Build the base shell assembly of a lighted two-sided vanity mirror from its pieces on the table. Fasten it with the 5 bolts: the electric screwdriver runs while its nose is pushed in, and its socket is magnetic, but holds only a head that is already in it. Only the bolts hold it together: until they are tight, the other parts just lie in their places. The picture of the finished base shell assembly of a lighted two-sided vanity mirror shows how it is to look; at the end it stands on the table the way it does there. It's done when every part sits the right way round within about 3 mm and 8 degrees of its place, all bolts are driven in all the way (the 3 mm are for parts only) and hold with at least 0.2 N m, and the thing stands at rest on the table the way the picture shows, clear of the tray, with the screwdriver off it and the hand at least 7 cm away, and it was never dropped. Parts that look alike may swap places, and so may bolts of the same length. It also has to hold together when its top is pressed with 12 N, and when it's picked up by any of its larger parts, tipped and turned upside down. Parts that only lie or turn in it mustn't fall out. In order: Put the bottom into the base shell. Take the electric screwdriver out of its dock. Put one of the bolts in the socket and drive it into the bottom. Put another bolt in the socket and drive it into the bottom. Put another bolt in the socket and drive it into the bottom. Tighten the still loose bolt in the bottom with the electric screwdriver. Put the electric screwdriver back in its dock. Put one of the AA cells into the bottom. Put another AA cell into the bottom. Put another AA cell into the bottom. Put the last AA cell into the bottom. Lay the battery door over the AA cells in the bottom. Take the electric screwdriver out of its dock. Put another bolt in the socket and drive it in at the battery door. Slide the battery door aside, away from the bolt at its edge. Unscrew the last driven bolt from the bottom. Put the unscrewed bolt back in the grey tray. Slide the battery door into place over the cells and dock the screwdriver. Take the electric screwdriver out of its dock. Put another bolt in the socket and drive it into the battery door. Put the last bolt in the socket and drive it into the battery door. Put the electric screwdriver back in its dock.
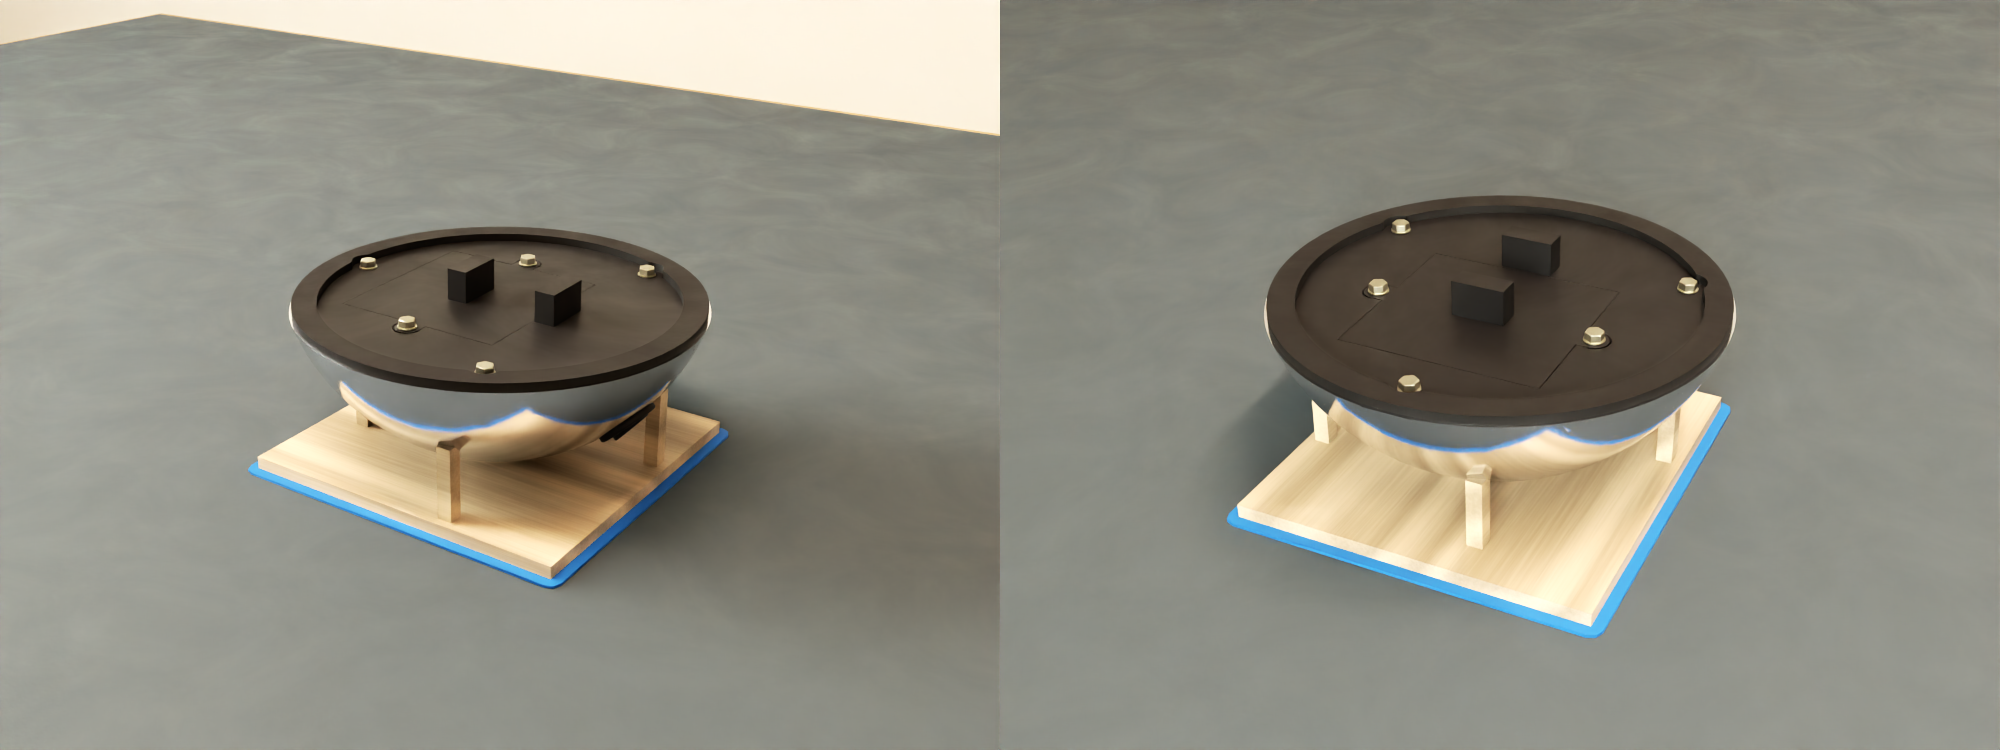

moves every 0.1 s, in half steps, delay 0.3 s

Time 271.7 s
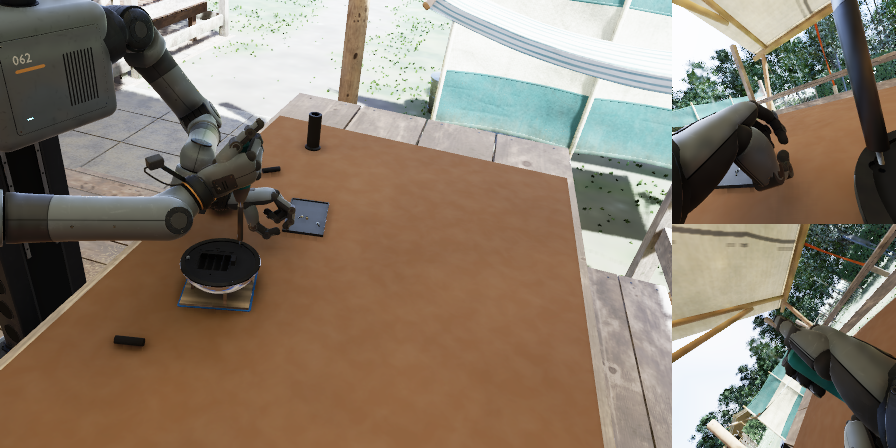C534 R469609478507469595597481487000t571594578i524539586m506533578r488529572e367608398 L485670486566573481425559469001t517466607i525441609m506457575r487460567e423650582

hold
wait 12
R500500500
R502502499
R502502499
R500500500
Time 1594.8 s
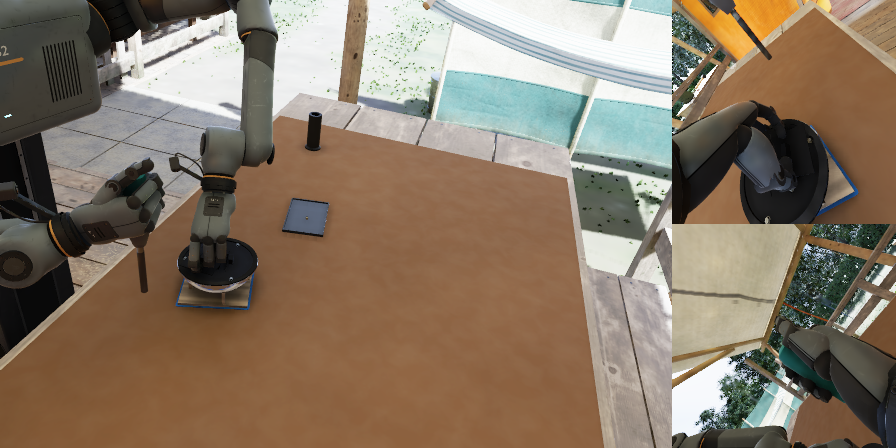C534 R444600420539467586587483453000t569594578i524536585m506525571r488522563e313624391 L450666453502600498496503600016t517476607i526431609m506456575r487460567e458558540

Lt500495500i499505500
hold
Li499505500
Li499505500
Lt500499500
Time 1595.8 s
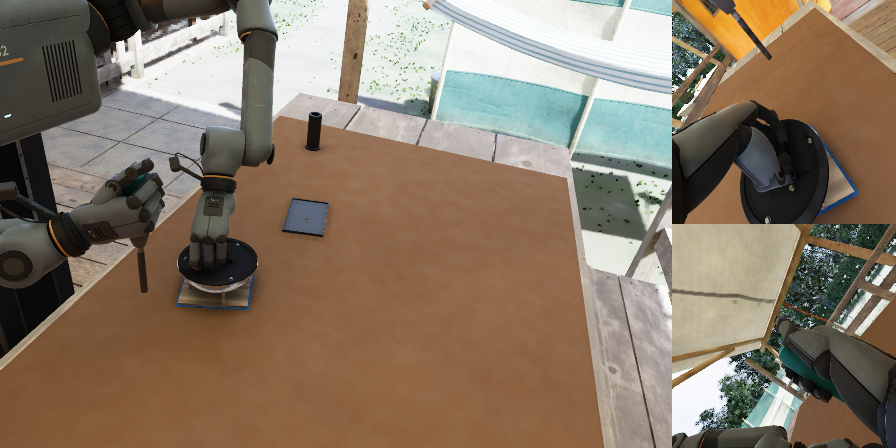C534 R444600420539467586587483453000t569594578i524536585m506525571r488522563e313624391 L450666453502600497496503600006t517471608i525440609m506456575r487460567e458558540

Lt501497499i500503499m500500497r500500497
Lm500500497r500500497
Lt500498500m500500497
hold
Lr500499499
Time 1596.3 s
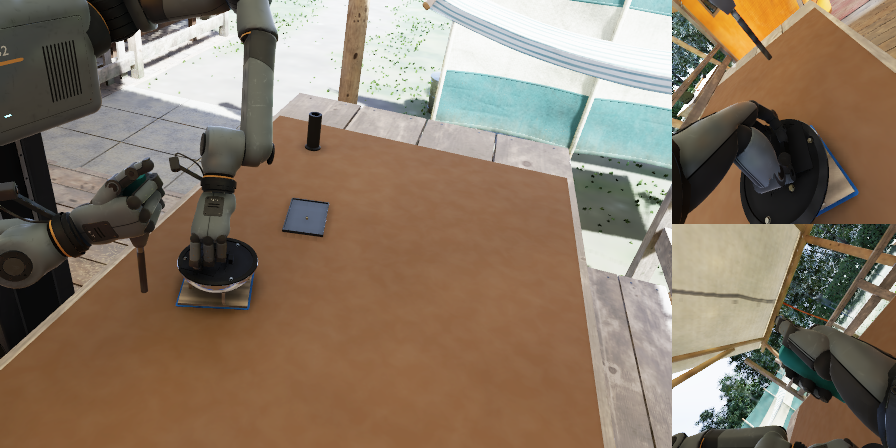C534 R444600420539467586587483453000t569594578i524536585m506525571r488522563e313624391 L450666453502600498496503600006t518471607i525440609m506456572r487460564e458558540

hold
Lt500497499
hold
hold
hold
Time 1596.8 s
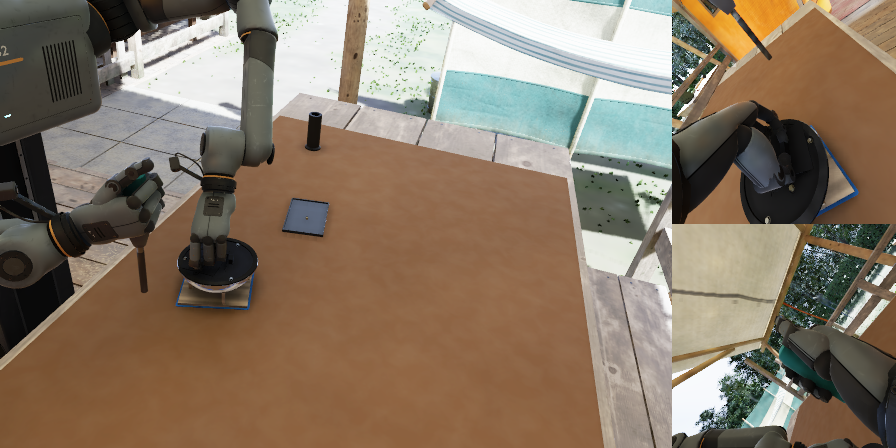C534 R444600420539467586587483453000t569594578i524536585m506525571r488522563e313624391 L450666453502600497496503600006t517471608i525441609m506456569r487459561e458558540

hold
hold
hold
hold
hold
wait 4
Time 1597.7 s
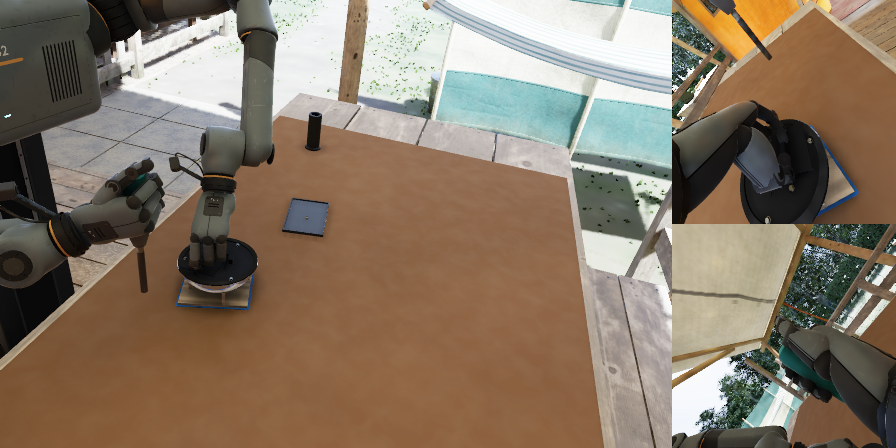C534 R444600420539467586587483453000t569594578i524536585m506525571r488522563e313624391 L450666453502600497496503600006t517471608i525441609m506456569r487459561e458558540

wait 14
Lt501498499
hold
hold
hold
L499500498
L501498496
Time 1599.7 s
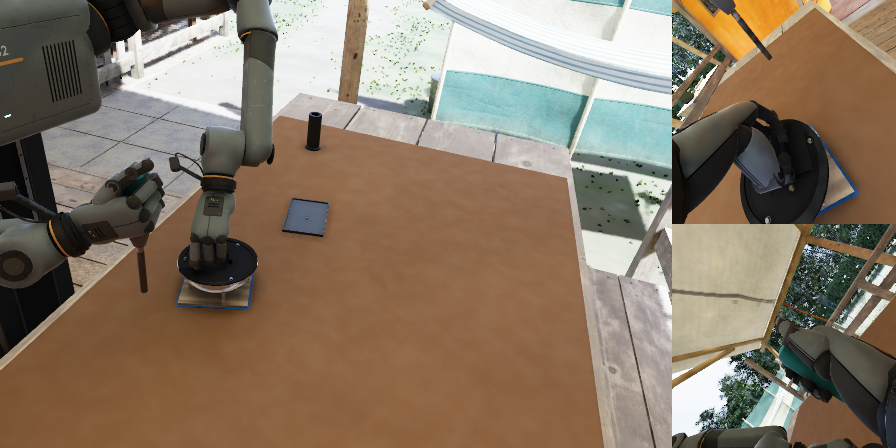C534 R444600420539467586587483453000t569594578i524536585m506525571r488522563e313624391 L450666453502600497496503600006t517471607i525441609m506456569r487459561e458558540

L501498496
L499498496
L499496496
L499492496
L499492496
L499492496500498500500
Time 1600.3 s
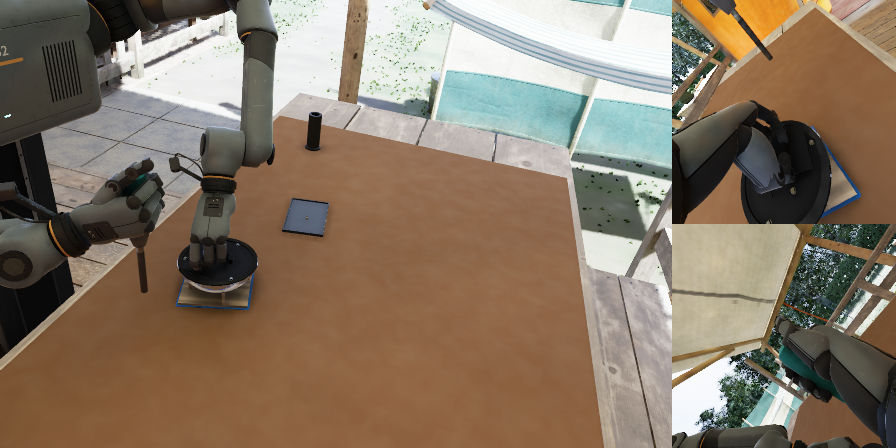C534 R444600420539467586587483453000t569594578i524536585m506525571r488522563e313624391 L450665452502600498496503600006t517471607i525441609m506456569r487459561e458558539

L501496496500490500500
L504498492500480500500
L506500492500474500500
L506500492500472500500
L506498494500474500500e469464449
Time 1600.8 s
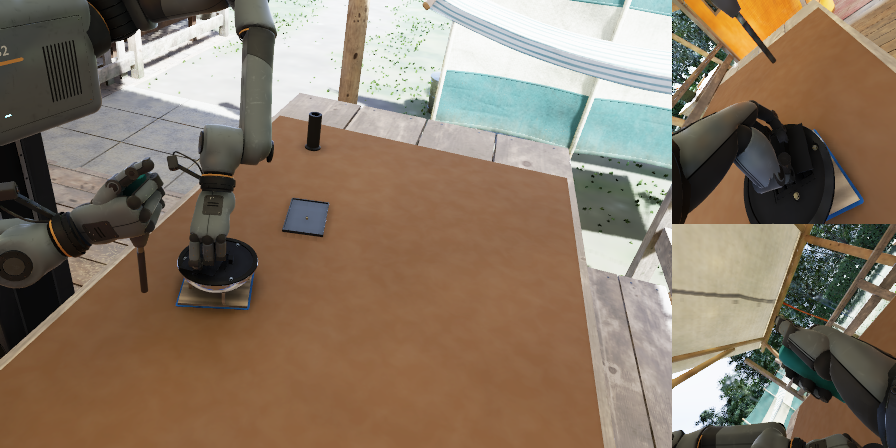C534 R445600420539467586587483453000t569594578i524536585m506525571r488522563e313624391 L450664451502600498493503600006t517471607i525441609m506456569r487459561e457555536

L509498495499476498500e484482474
L508500499499484498500
L503502501
hold
hold
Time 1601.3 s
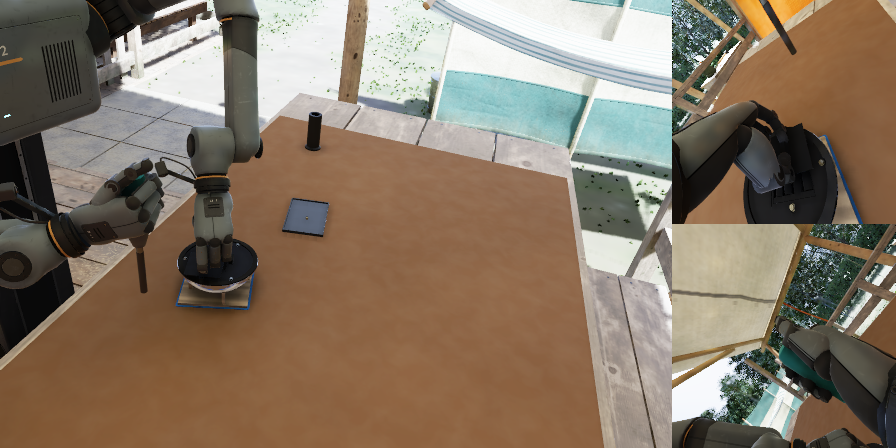C534 R444600419539466586587483453000t569594578i524536585m506525571r488522563e313624391 L451664447502600498469503595005t517471607i525441609m506456569r487459561e449545523

hold
hold
hold
hold
hold
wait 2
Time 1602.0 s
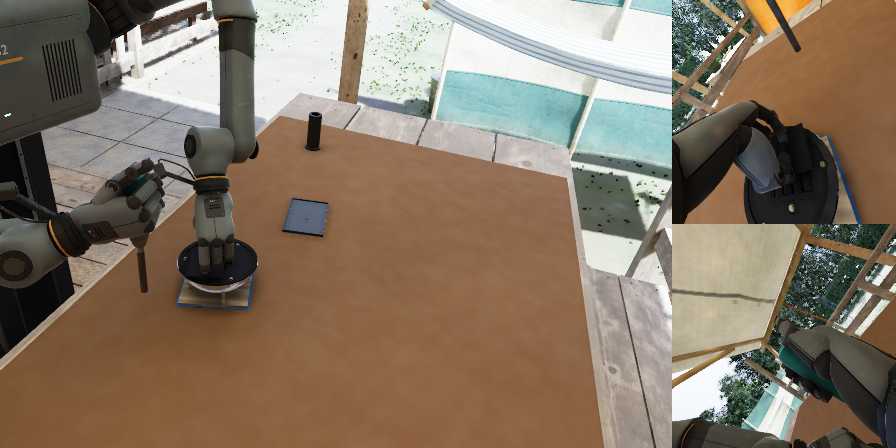C534 R444600420539467586587483453000t569594578i524536585m506525571r488522563e313624391 L452664447502600498467503594005t517471607i525441609m506456569r487459561e449544522

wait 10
L498504501
L498506501e506510506
hold
L501504502
L500504500
L498504501
Lt500498500
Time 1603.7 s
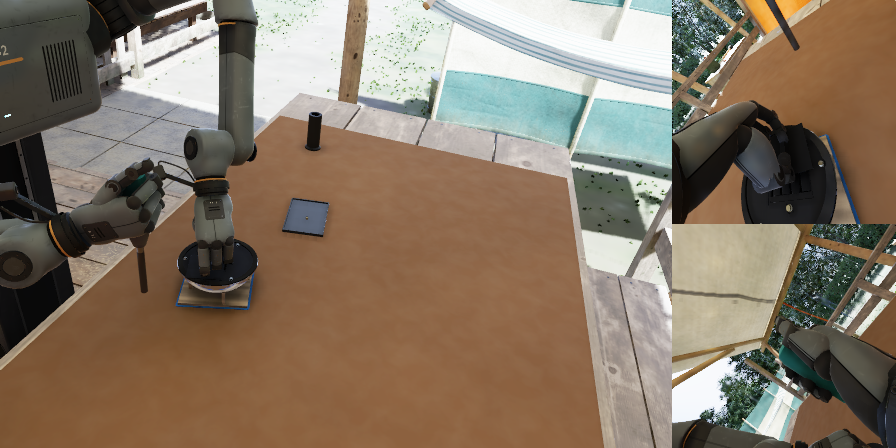C534 R445600420539467586587483453000t569594578i524536585m506525571r488522563e313624391 L452665447502600498467503594005t517470607i525441609m506456569r487459561e450546522

hold
hold
hold
hold
Lt501499499i500502499
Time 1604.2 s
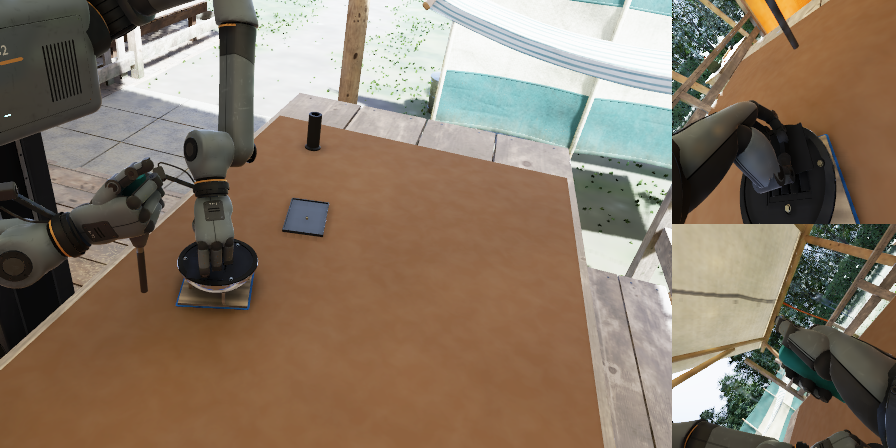C534 R444600420539467586587483453000t569594578i524536585m506525571r488522563e313624391 L452666447502600498467503594006t517471608i525441609m506456569r487459561e450546522

Lt500499500i500501500
Lt500501500i500499500
Lt500502500i500498500
Lt500503500i500497500
hold
Lt500505500i501493500m500500501r500500501
Lt500502500i501492500m500500503r500501503
Li501492500m500500504r500501504
Lm500500504r500501504
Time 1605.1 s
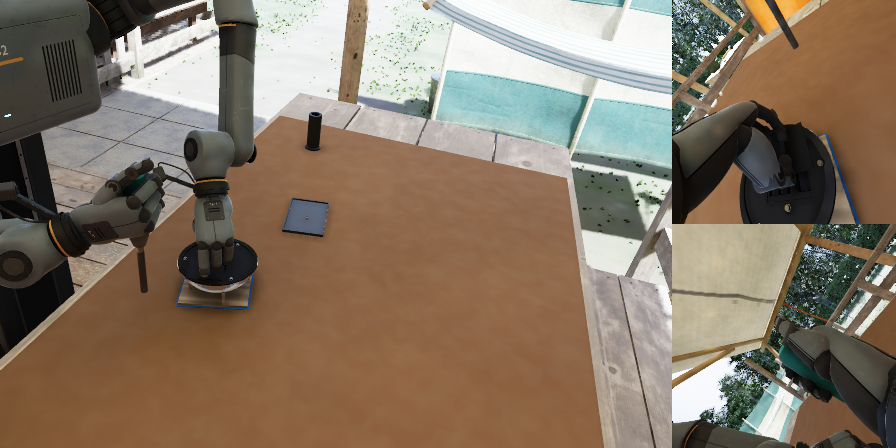C534 R444600420539467586587483453000t569594578i524536585m506525571r488522563e313624391 L452666447502600498467503594010t517474608i525438609m506456569r487459561e450546522

L500494500i500497501
L500484500e500492513
L503476503m500500501r500500501
L511478507t501495499i500504499m500500499r500500499
L520482508t501490497i499510496m500500497r500500497e508500529
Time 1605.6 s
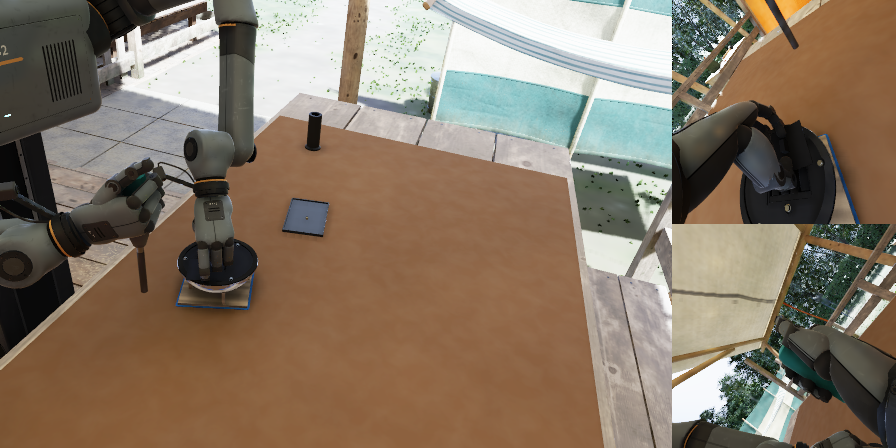C534 R444600420539467586587483453000t569594578i524536585m506525571r488522563e313624391 L452665447502600498467503594017t517476608i526429609m506456574r487460566e450546522

L524484508t502484494i499515493
L525486510t502486494i499513494m500500497r500500497
L524484508t502487495i499511496m500500497r500500497
L517488507t501491498m500500497r500500497
L508492504t498513505i501491506m500500505r500500505
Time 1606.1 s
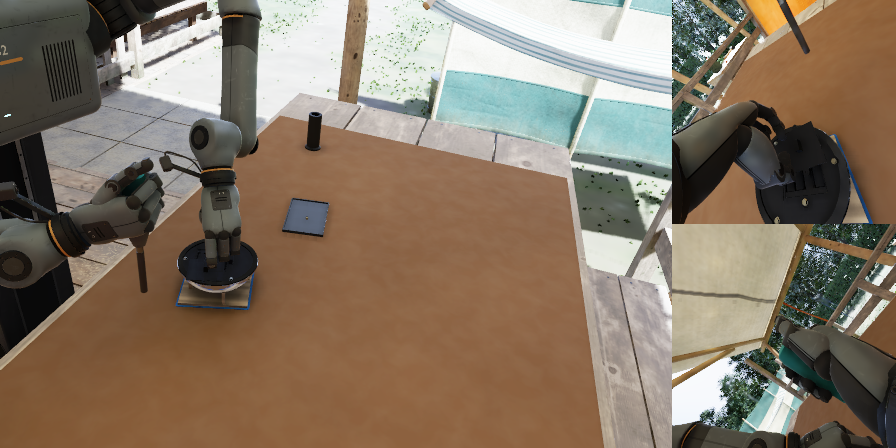C534 R444600420539467586587483453000t569594578i524536585m506525571r488522563e313624391 L455660449502600498467503594003t518467605i525438605m506456572r487460564e451544529

L501498502t498514505i501491506
Lm500500505r500500505
hold
hold
hold
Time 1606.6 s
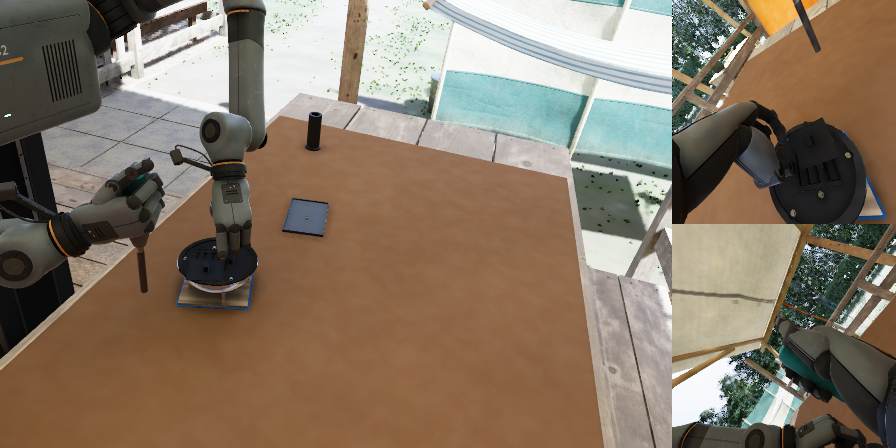C534 R444600420539467586587483453000t569594578i524536585m506525571r488522563e313624391 L459658450502600498467503594002t518466606i525439607m506456574r487460566e451544532

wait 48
L498498501500506500500
L498494501498512501500t500499500i500501500
L499494503499518503500
R501498502 L498494505501524502500i500502500
L496494506498530501500t500498499i500502499
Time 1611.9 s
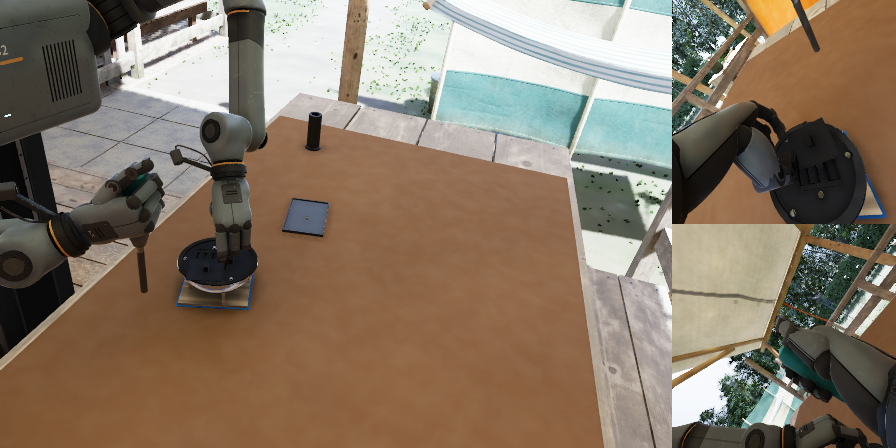C534 R444600420539466586587483453000t569594578i524536585m506525571r488522563e313624391 L459658450502600498468503595008t517471607i525436609m506456575r487460567e452544533

L493496505499534503500t501494498i500506497m500500497r500500498
L494498506499536503500t501488496i499510495r500500497
L494498508499538503500t502486494i499512493m500500497r500500497
L493500509499538503500t501491497i499507497m500500497r500500497
L492500507499536503500t499507503i500493505m500500503r500500503
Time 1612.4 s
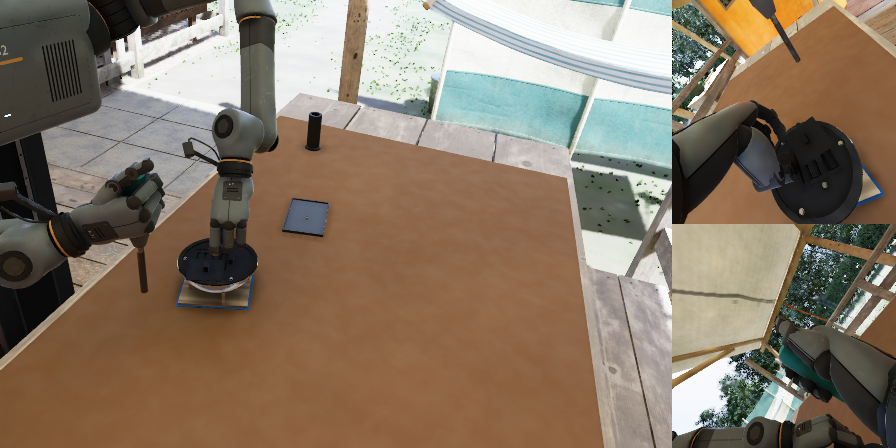C534 R445600420539467586587483453000t569594578i524536585m506525571r488522563e313624391 L458656452500600497492503600004t517469607i525440608m506456574r487460567e456552542

L492500507499536503500t499508504r500500503
L492500507499538503500
L490502508499538503500i500497501
L489504506499536503500
L491504505499536503500
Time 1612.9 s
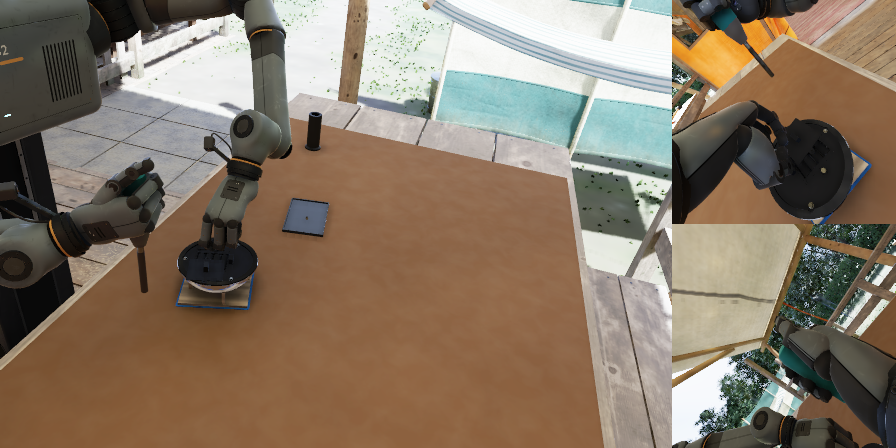C534 R445600420539467586587483453000t569594578i524536585m506525571r488522563e313624391 L457656454497600496527504596000t518464606i525443608m506456574r487460566e459563549

L492502507501538502500
L490504508501538502500
Rr500502494 L492504507498536501500
L492506507499536503500
L493506509501536502500
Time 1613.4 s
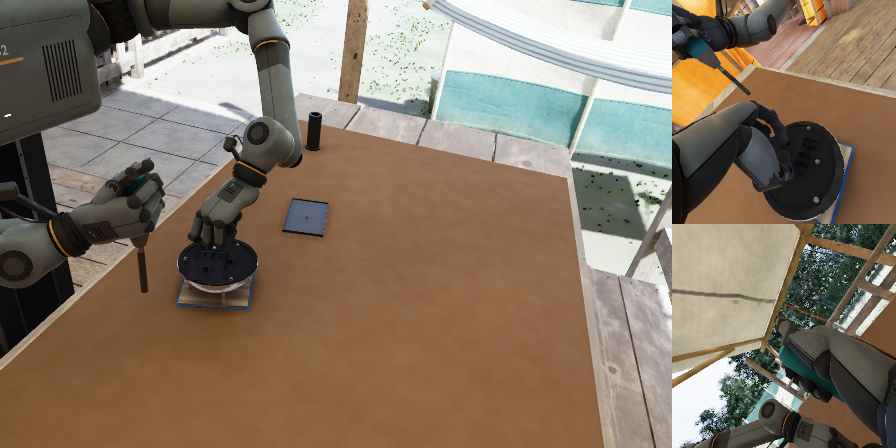C534 R445600420539467586587483453000t569594578i524536585m506525571r488522563e313624391 L456657457494600497559506581003t517467607i525440609m506456575r487460566e460569546

L492506507501536502500
L493506505499536503500
L493506505498534501500
L493508505500530500500
L495506504500524500500
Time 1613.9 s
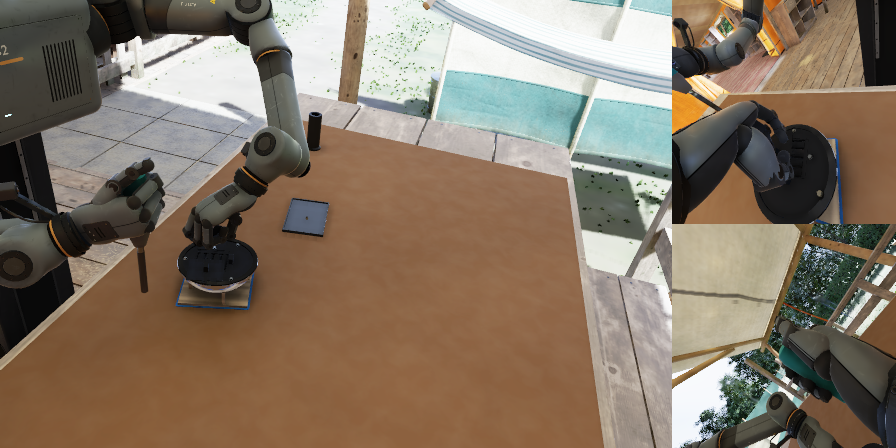C534 R445600420539467586587483453000t569594578i524536585m506525571r488522563e313624391 L455659459491600499583508556003t517467607i525440609m506456575r487460566e460573540

L497506503501520502500
L499504503500516500500
L498504501500512500500
L500502500500508500500
hold
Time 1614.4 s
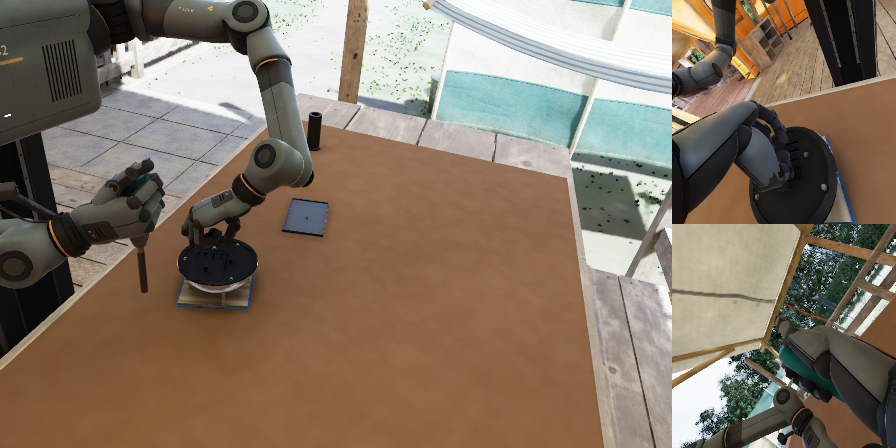C534 R445600420539467586587483453000t569594578i524536585m506525571r488522563e313624391 L454660459490599500594510532003t517467607i525440609m506456575r487460566e460576534

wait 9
L498500501
hold
hold
hold
hold
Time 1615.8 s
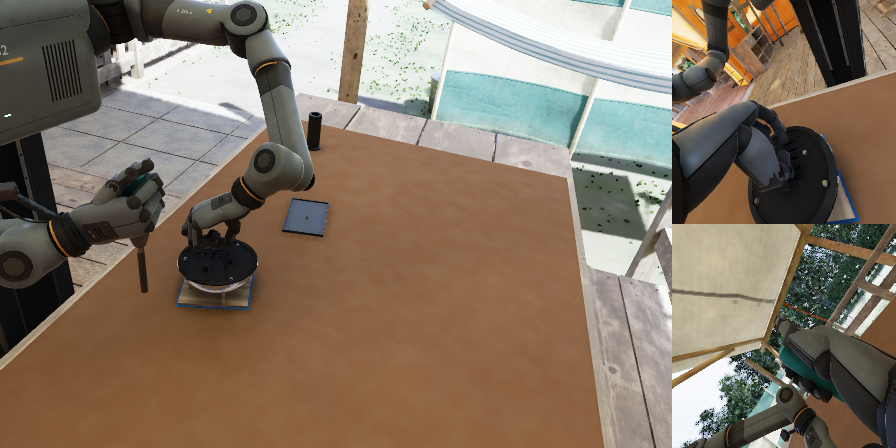C534 R445600420539467586587483453000t569594578i524536585m506525571r488522563e313624391 L454661459490599501596509526003t517467607i525440609m506456575r487460566e460577532

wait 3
L501500504
L501506510
L500512517500498500500
L501514521
L502514518
L502510512
L500508506
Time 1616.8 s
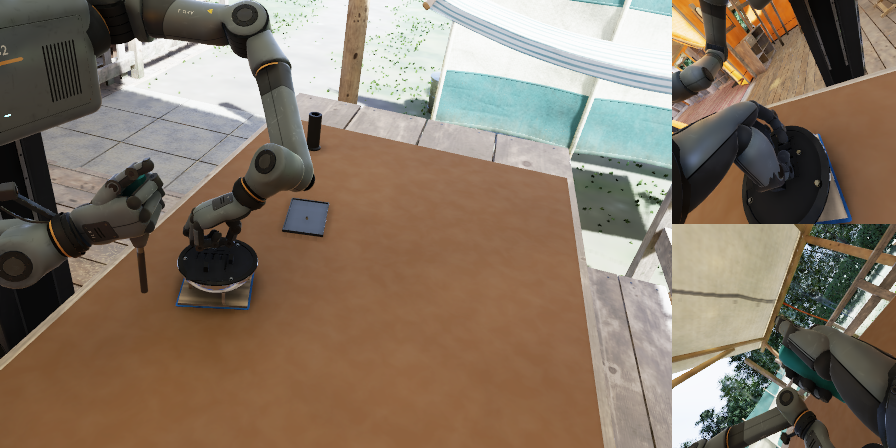C534 R445600420539466586587483453000t569594578i524536585m506525571r488522563e313624391 L454663462490600501596509527003t517467607i525440609m506456575r487460566e460577534

L501506502
L501506502
hold
hold
hold
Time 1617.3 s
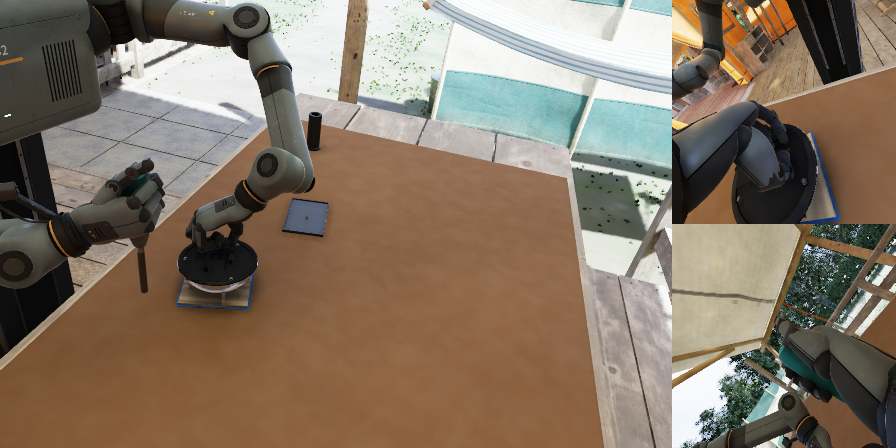C534 R445600420539467586587483453000t569594578i524536585m506525571r488522563e313624391 L455666464490599501596510527003t517467607i525440609m506456575r487460566e460578536

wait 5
L501502502
hold
L498504501
hold
L498502501
hold
hold
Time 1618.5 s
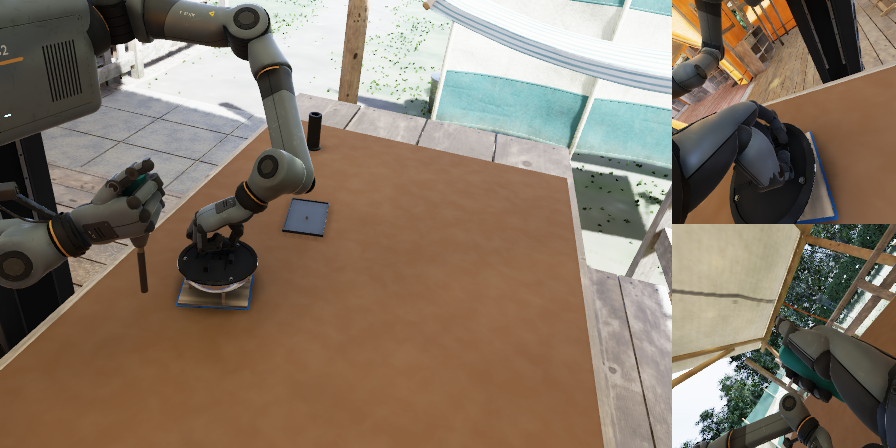C534 R445600420539467586587483453000t569594578i524536585m506525571r488522563e313624391 L455666464490599501596510527003t517467607i525440609m506456575r487460566e460579536

Lt500501501
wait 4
Lt500495500i499505500
hold
Li499505500
Lt500497500i499505500
Lt500502500i499505500
Lt500500499i500501498m500500499
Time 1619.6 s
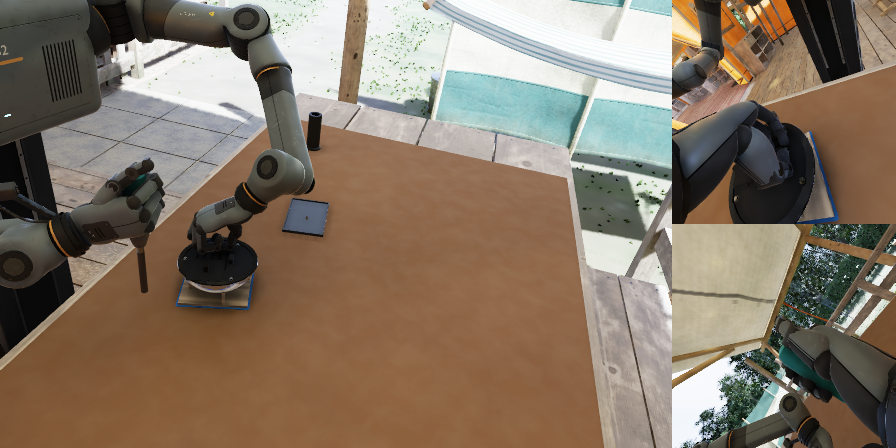C534 R445600420539467586587483453000t569594578i524536585m506525571r488522563e313624391 L455667464490600501596509527000t517464607i525444609m506456575r487460566e460579536

Lt501498498i500501497m500500497r500500497
Li500501498
Lt501496500i500503499m500500497r500500497
Lm500500497r500500497
Lm500500497r500500497
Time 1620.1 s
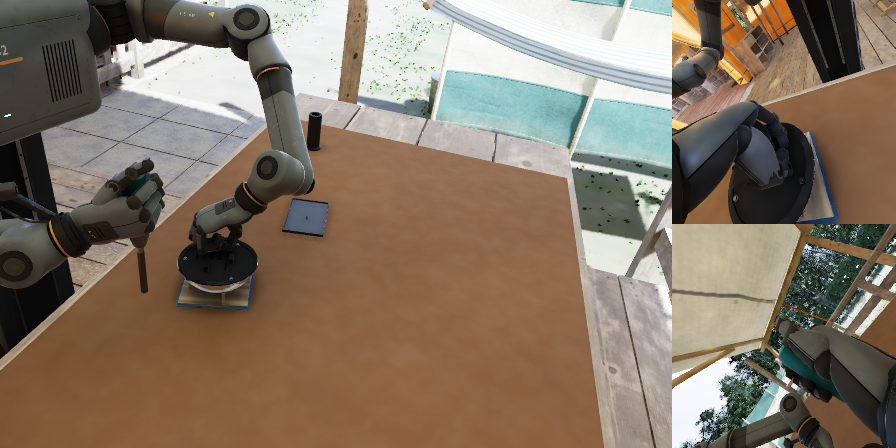C534 R445600420539467586587483453000t569594578i524536585m506525571r488522563e313624391 L455667464490600501596509527000t517463606i525446608m506456573r487460565e460579536

Li500503498m500500497
Lm500500497r500499498
hold
hold
Lm500500499r500499499
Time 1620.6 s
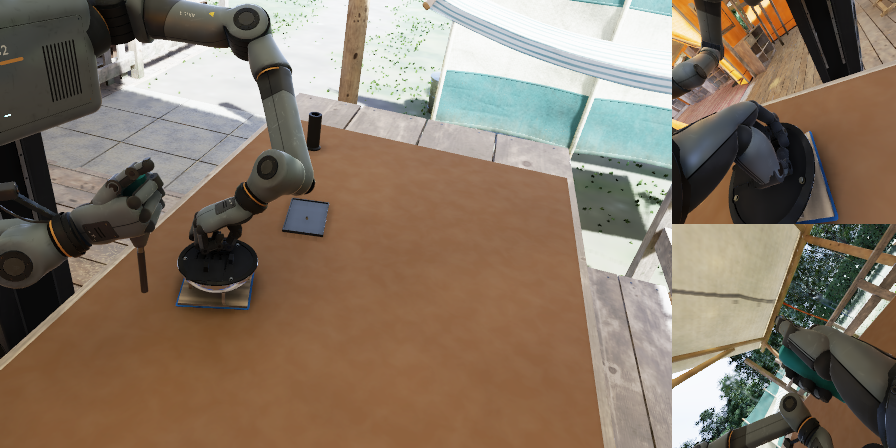C534 R445600420539467586587483453000t569594578i524536585m506525571r488522563e313624391 L455667464490599501596510527000t517462607i524447609m506456568r487460561e460579536

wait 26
L500500500500496500500
L500500500500484500500
L500500500500472500500
L501500502500468500500
L501500502500466500500
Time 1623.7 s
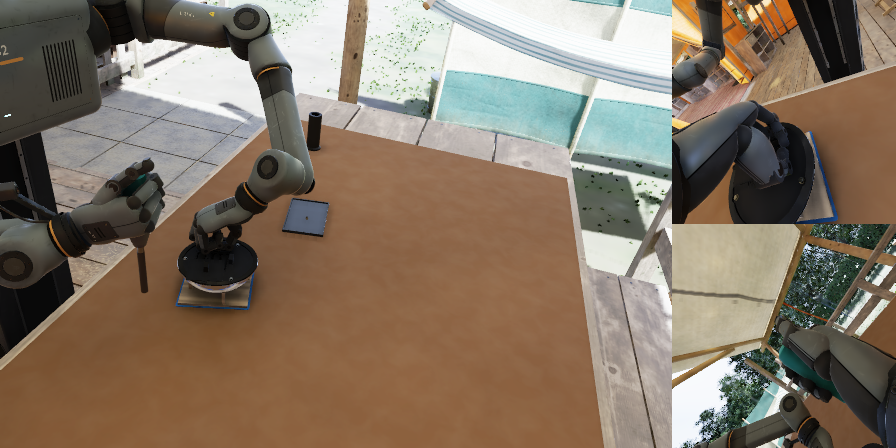C534 R445600420539467586587483453000t569594578i524536585m506525571r488522563e313624391 L455667464490599501595509529000t517462607i524447609m506456566r487458559e460579536

L501500502500466500500
L501500502500464500500
L500500500500464500500
L498500501500466500500
L499500503500466500500
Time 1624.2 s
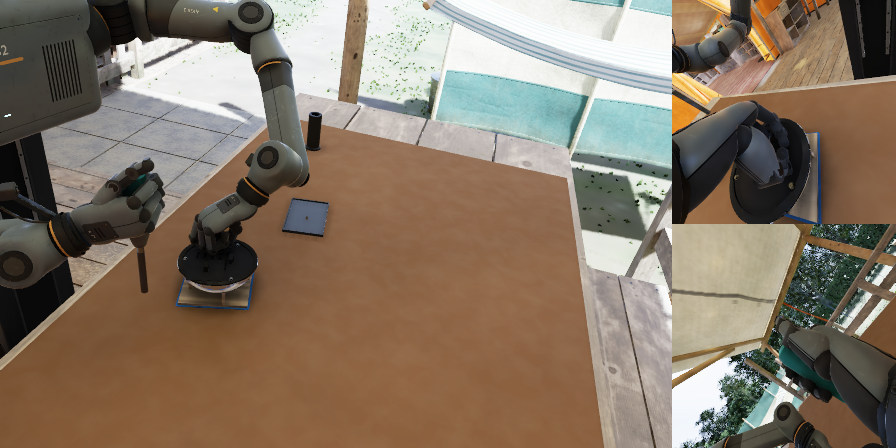C534 R445600420539467586587483453000t569594578i524536585m506525571r488522563e313624391 L454667465490600498579509560000t517462607i524447609m506456566r487458559e461577546

L499500503498466501500
L500500500498466501500t501498499
L498500501500468500500
L498500501500480500500
hold
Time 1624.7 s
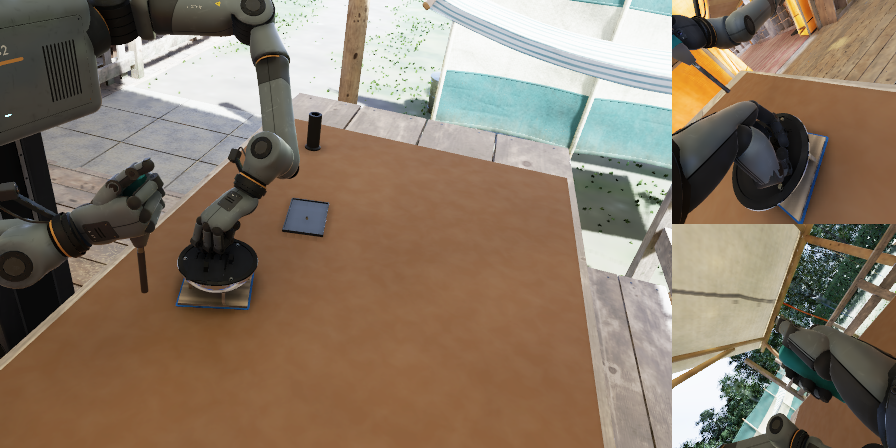C534 R445600420539467586587483453000t569594578i524536585m506525571r488522563e313624391 L454667465491599495559509580000t517462607i524447609m506456566r487458559e460576553

Li500503498
hold
hold
hold
hold
hold
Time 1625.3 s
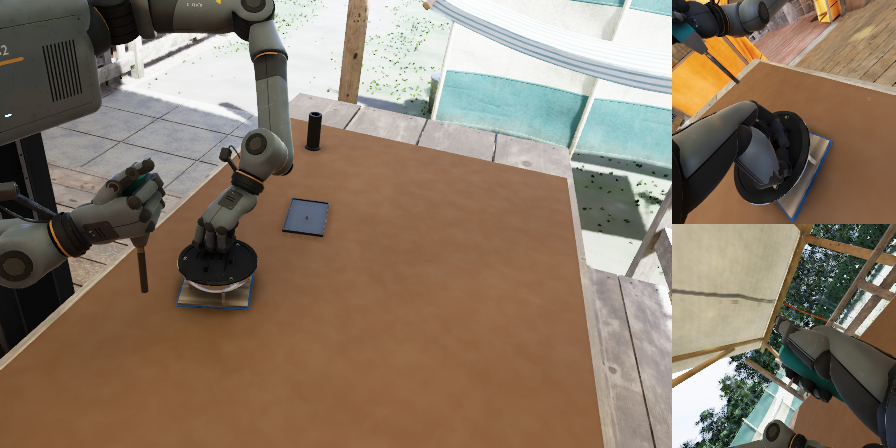C534 R445600420539467586587483453000t569594578i524536585m506525571r488522563e313624391 L453667465492599494548509587000t517463607i524447609m506456566r487458559e459575556

hold
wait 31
L500500500
Lm500500499r500500499
hold
hold
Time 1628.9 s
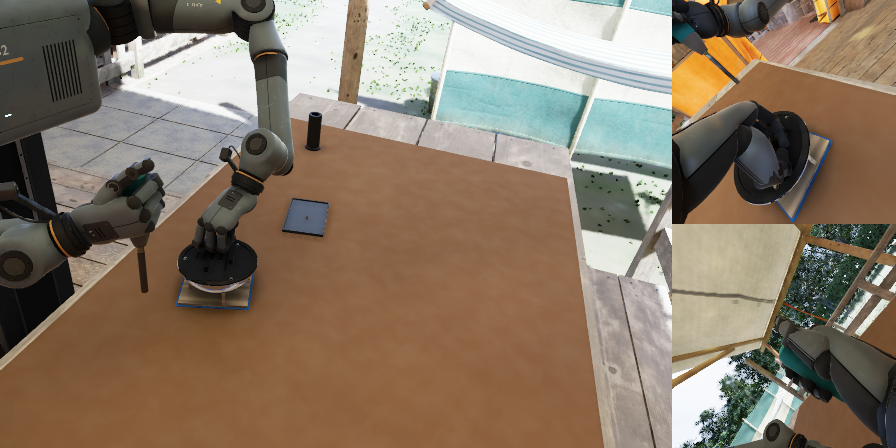C534 R445600420539467586587483453000t569594578i524536585m506525571r488522563e313624391 L453667465492599494549509587000t517463607i524447609m506456566r487458559e459575556

hold
hold
hold
hold
hold
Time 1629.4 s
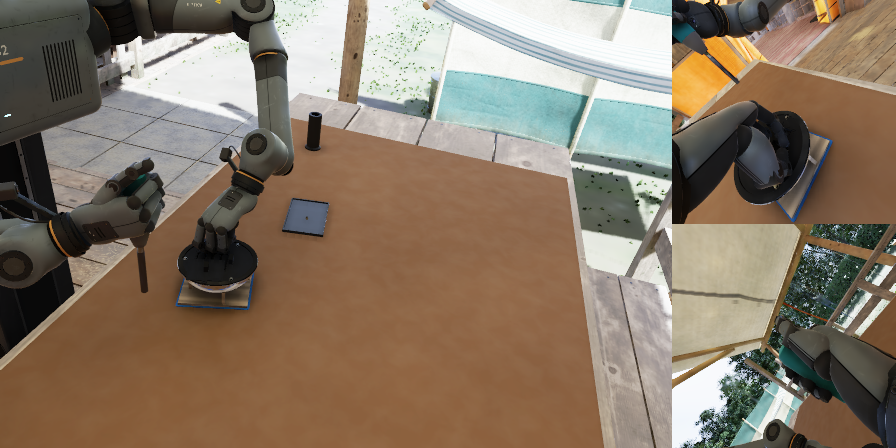C534 R445600420539467586587483453000t569594578i524536585m506525571r488522563e313624391 L454667464492599494549509587000t517463607i524447609m506455565r487458558e459575556

hold
hold
hold
Lm500499500
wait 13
L499500503500490500500
L499500503502478499500
L498500501502472499500
L498500501503470501500
L498500501503468501500
L500498500503468501500
L497498499503470501500
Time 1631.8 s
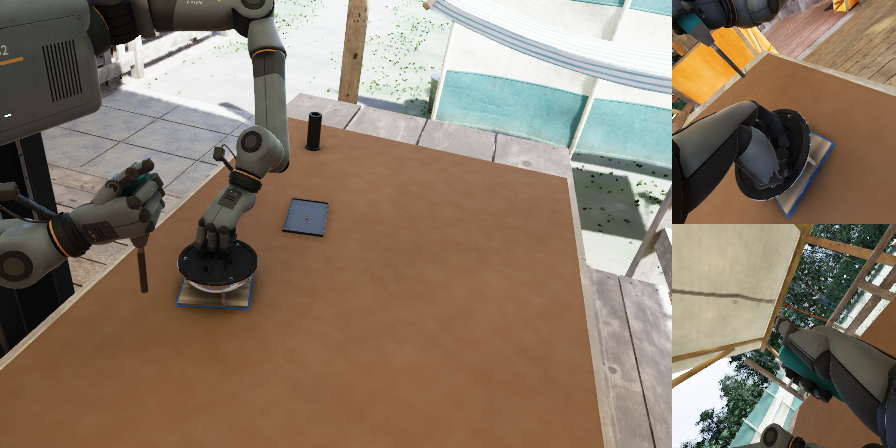C534 R445600420539467586587483453000t569594578i524536585m506525571r488522563e313624391 L453667464493600494537508593000t517463607i524447609m506455565r487458558e459573557

L497498499502470499500
L498498501500470500500
L498498501501470502500
L497498499503470501500
L497498499503470501500
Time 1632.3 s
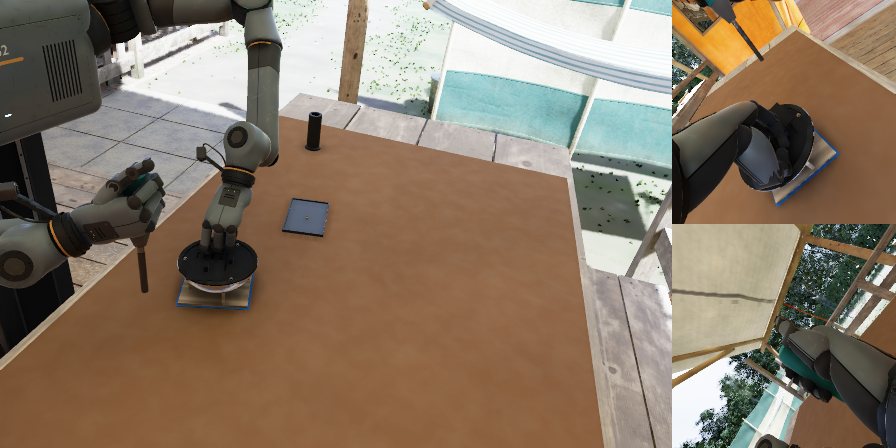C534 R445600420539467586587483453000t569594578i524536585m506525571r488522563e313624391 L453667464494600494508506599000t517463607i524447609m506455565r487458558e458567557

L499498498502470499500
L499498498502470499500
L497498499503470501500
L497500499503470501500
L498500501502470499500
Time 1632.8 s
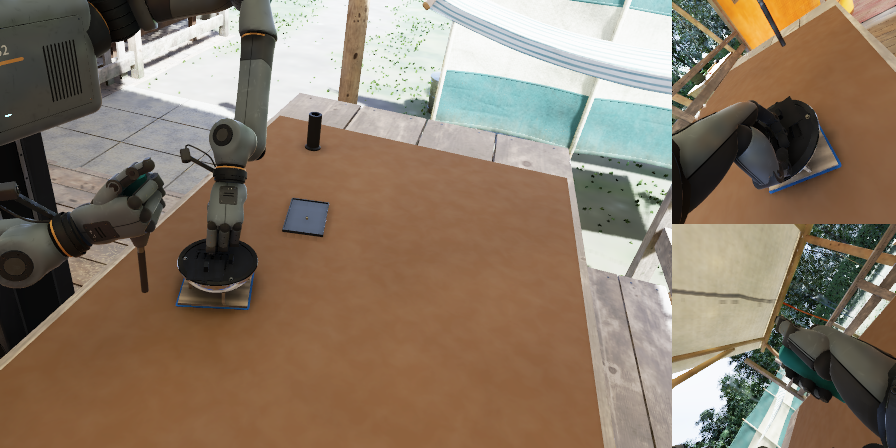C534 R445600420539467586587483453000t569594578i524536585m506525571r488522563e313624391 L452667464494600494479505598000t516463607i524447609m506455565r487458558e457559553

L498498501504470499500
L497500499503478501500
L499500498
hold
L499500498501500497500
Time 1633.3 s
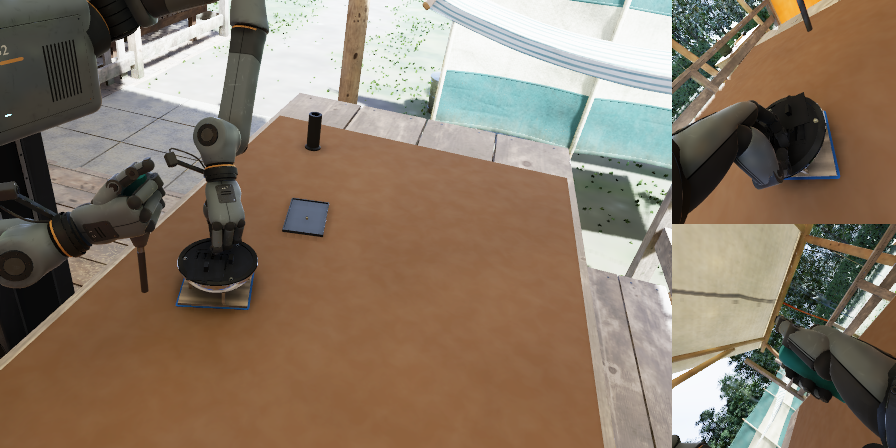C534 R445600420539467586587483453000t569594578i524536585m506525571r488522563e313624391 L452667464495600494452503588000t516463607i524447609m506455565r487458558e455551544

hold
hold
hold
L497498499501486502500
L497498499503462501500
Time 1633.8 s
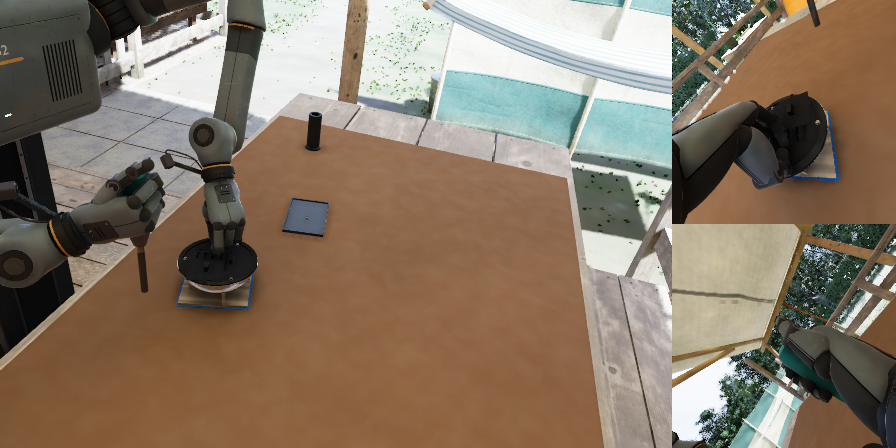C534 R444600420539467586587483453000t569594578i524536585m506525571r488522563e313624391 L452667463496600495449502586000t516463607i524447609m506455565r487458558e455550543

L497498499503446501500
R497498499498500501500 L497498499504442501500
L497500499505440502500t502497499
L498500501504442501500
L498500501504442501500
